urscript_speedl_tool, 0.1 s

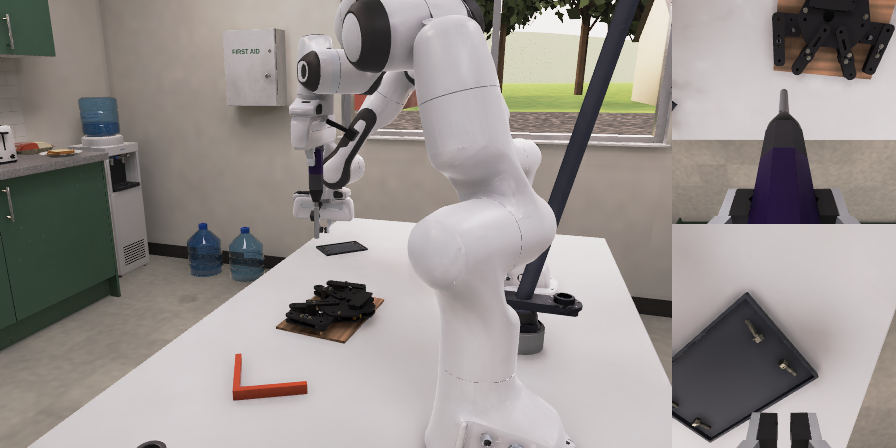R -45 474 1667, 0 100 -2, -97 1 26, 7. L -52 187 1287, -2 100 1, -34 1 -94, 34. Camera 545, 0 26 96, 100 1 0

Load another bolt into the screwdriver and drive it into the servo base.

speedl(in_tool([-0.001, 0.002, 0.056, -0.02, -0.07, 0.00]), a=5) # right
rq_move(227) # right
speedl(in_tool([0.000, 0.000, 0.000, 0.00, 0.00, 0.00]), a=5) # left
rq_move(179) # left
